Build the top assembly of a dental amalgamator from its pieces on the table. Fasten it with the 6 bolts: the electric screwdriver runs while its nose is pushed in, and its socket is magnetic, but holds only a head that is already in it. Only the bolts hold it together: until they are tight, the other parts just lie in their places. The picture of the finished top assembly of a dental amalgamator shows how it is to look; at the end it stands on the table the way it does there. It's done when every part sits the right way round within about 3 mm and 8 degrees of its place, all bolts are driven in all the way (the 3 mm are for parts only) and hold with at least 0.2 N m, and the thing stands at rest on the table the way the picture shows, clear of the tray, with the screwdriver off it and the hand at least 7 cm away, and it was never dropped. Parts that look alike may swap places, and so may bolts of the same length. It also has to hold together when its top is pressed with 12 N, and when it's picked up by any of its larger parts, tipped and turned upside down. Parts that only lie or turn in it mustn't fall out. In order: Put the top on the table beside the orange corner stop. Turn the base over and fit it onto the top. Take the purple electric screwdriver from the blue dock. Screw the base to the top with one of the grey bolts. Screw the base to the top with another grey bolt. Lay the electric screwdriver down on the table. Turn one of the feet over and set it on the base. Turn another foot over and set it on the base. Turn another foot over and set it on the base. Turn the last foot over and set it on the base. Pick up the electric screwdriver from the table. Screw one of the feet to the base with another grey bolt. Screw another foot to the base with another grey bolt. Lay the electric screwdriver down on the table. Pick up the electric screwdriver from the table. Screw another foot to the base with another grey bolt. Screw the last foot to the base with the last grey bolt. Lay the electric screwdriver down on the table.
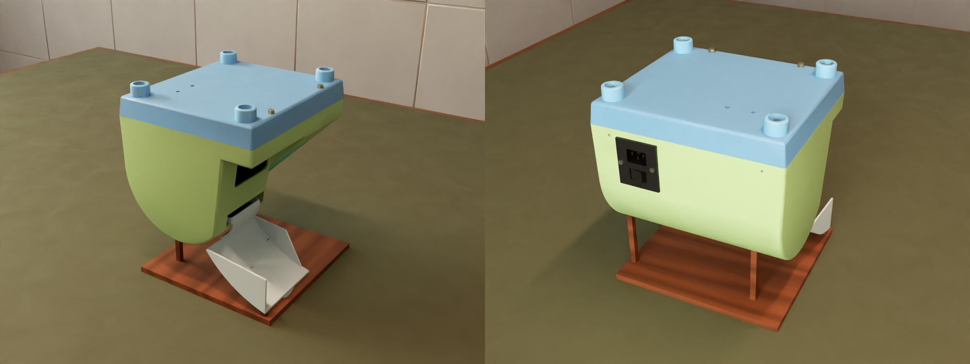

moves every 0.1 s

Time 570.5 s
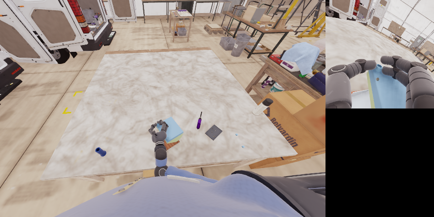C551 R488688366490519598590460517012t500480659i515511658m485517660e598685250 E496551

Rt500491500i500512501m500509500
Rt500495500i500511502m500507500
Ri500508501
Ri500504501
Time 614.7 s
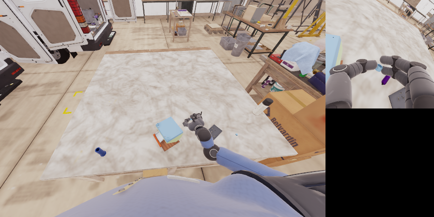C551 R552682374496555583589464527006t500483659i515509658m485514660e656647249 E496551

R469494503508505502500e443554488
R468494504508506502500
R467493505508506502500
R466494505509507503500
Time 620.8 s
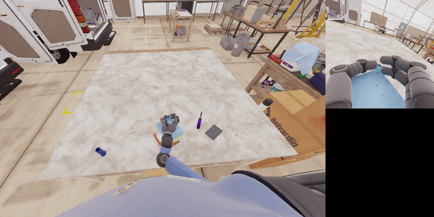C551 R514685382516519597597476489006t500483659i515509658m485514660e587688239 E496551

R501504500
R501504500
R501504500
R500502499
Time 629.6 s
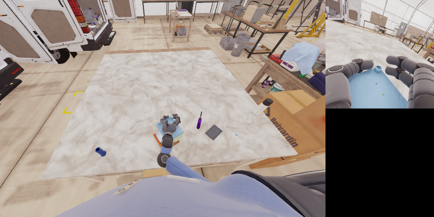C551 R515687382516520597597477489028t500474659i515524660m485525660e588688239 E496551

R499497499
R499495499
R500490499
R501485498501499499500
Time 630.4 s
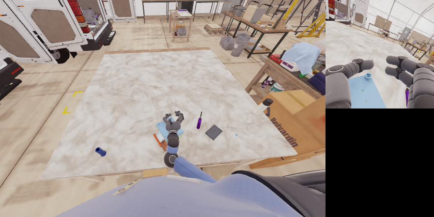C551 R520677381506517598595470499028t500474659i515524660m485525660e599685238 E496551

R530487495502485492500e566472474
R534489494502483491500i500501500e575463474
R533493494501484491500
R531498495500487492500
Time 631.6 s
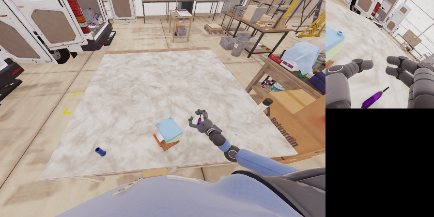C551 R561677377464528589570445546030t500473659i515525660m485526660e674623239 E496551

R540509494494491492500
R542510493494491492500
R545511493493491492500
R549513494492491491500
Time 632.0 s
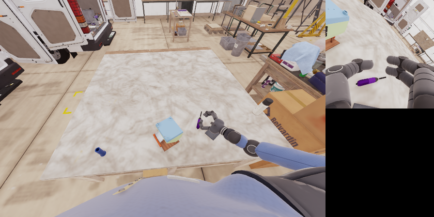C551 R580683374456541580556443560030t500473659i515525660m485526660e688592246 E496551

R550514494491492490500
R550516494490493490500
R550517495489493490500
R550518496489494490500
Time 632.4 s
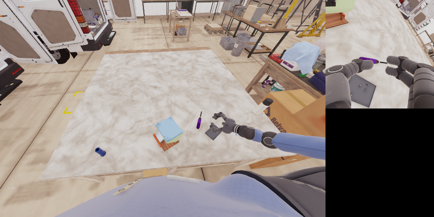C551 R602691371455558568541445573030t500473659i515525660m485526660e692566254 E496551

R548518496489495490500
R548519495488495490500
R548520495487496490500
R548523494487497490500
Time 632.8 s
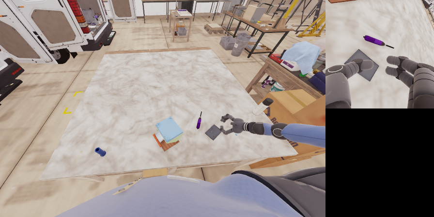C551 R623700369460574554529454584030t500473659i515525660m485526660e692555257 E496551

R547525494486498489500
R546525495486500489500
R546525496485501489500
R544527497484501488500
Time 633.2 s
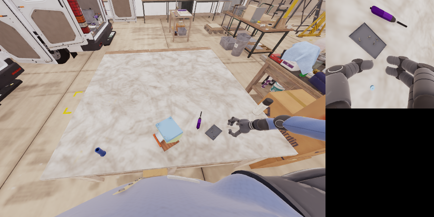C551 R644712367472589537523469592030t500473659i515525660m485526660e692560256 E496551

R542529496483502487500
R538530496483504487500
R536531496483505487500
R530530497483505488500
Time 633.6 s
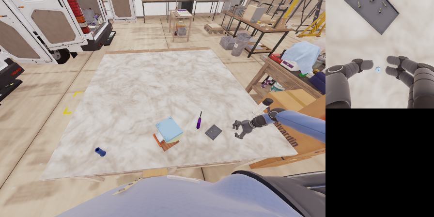C551 R662726364488598516525487596030t500473659i515525660m485526660e689583257 E496551

R523526498485505489500
R514519499489504491500
R507513499492503493500
R502506499
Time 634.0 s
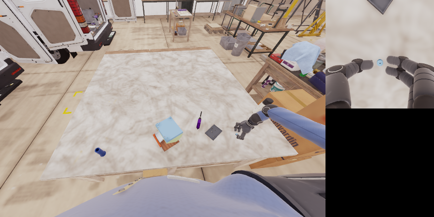C551 R668734363498600501530499595030t500473659i515525660m485526660e683599264 E496551

R498502499498500498500
R498499500
hold
hold
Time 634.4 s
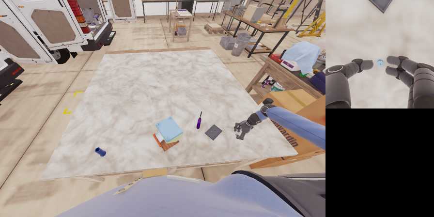C551 R668734363499600501530500595030t500473659i515525660m485526660e682601265 E496551

hold
hold
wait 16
R499501499
R499503499
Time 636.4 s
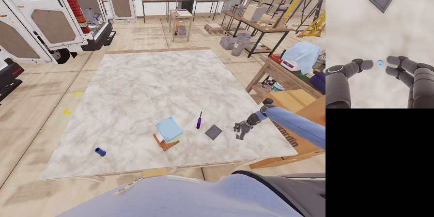C551 R668735363499600501530500596030t500473659i515525660m485526660e682602265 E496551

R499504499500501499500
R499504499
R498505499
R499504499
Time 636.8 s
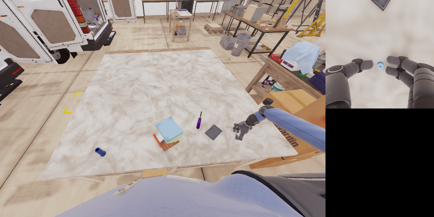C551 R668738363500600500530500595030t500473659i515525660m485526660e681604266 E496551

R499504499
R499504499
R499504499
R499498499
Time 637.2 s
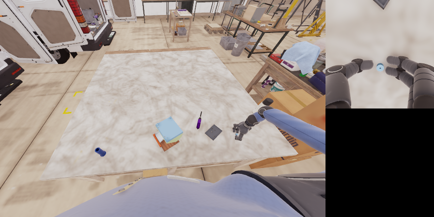C551 R668740363500600501530499595030t500473658i515525660m485525660e680605266 E496551

hold
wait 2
R500498499
hold
Rt500501500i500499500m500499500
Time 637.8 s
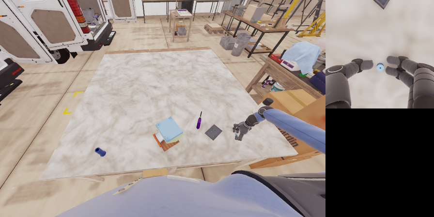C551 R668739363500600501530499595030t500473659i515525660m485525660e680605266 E496551

Rt500505500i500495500m500495500
Rt500505500
Rt500504500i500495500m500495500
Rt500503500i500495500m500495500
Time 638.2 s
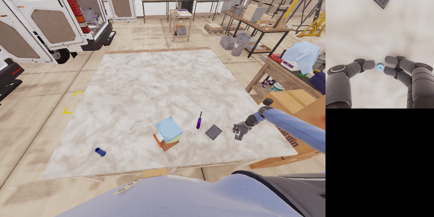C551 R668739363500600501530499595020t500478659i515520660m485520660e680605266 E496551

Ri500495500m500495500
Rt500503500i500495500m500495500
Rt500503500i500495500m500495500
Rt500501500m500499500
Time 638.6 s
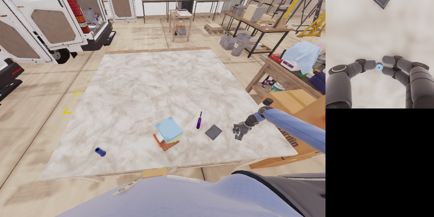C551 R668739363500600501530499595012t500481659i515514660m485516661e681605266 E496551

Rt500501499i500500499m500499499
Rt500502498i500499499m500497498
Rt500504497i500498498m500495497
Ri500498499
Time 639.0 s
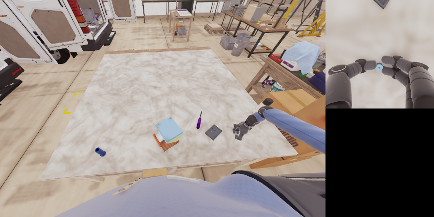C551 R668739363500600501530499595010t500482658i515512659m485516660e680605266 E496551

Rt500505498i500497499m500494498
hold
hold
Ri500499500m500493497
Ri500499500
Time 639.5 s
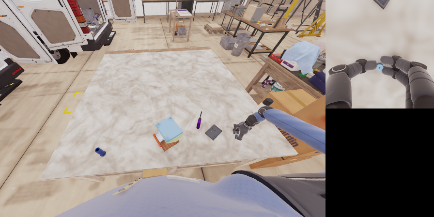C551 R668739363500600501530499595008t500482658i515510658m485516660e680605266 E496551

hold
Rt500505498
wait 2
R499497499
R500495499501500502500
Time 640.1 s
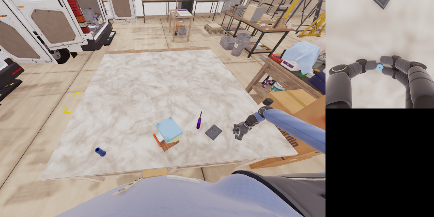C551 R668739363500600501530499595008t500483658i515509658m485516660e681605266 E496551

R500494499503501505500
R501493498507501509500
R501492498510501513500
R501492498513502517500
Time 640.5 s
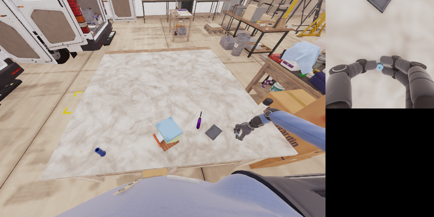C551 R668737363489599509532495595007t500483658i515509658m485516660e684599260 E496551

R501492499515502519500e511476479
R501493499516502521500
R501494499516502522500
R501496497515503521500
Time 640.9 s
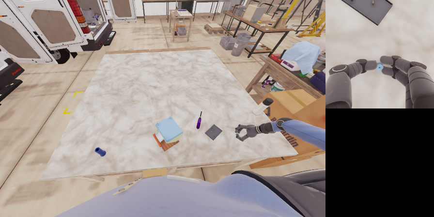C551 R668735364462588529538486592007t500483658i515509658m485516660e687590252 E496551

R501497497515503521500m500492496
R501498497515503522500
R501500497515503522500
R501500497515503522500
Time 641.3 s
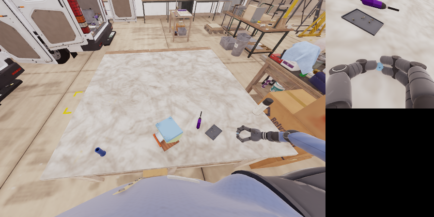C551 R668734364440565547546480586007t500483658i515509658m485515660e685599245 E496551

R501500498515503522500t500504499
R500501498514502521500
R499502498513501519500
R499501499511501517500
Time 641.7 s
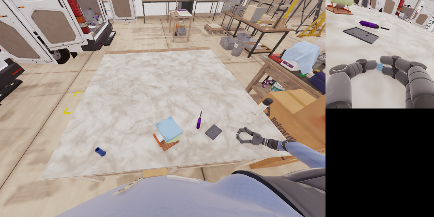C551 R669734364427535558555479581007t500482659i515509658m485515660e677617245 E496551

R499500499508501512500
R498498499505501507500
hold
R498498499501500502500
